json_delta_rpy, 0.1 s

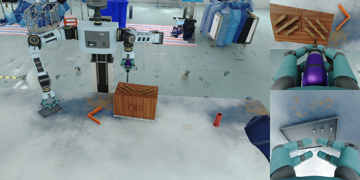R 506 -304 788, 21 16 -97, -60 80 0, 10, tips 19 -13 109, 19 13 109, -19 13 109, -19 -13 109. L 425 259 1108, -1 0 -100, 0 -100 0, 9, tips 18 13 130, 19 -13 130, -19 -6 129, -19 6 130. Base. Camera 1777 289 1832, -83 2 -56, -1 100 5

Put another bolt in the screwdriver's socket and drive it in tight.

{"right": {"position": {"x": 0.2, "y": -0.1, "z": -1.8}}, "left": {"grip": 0.00}}
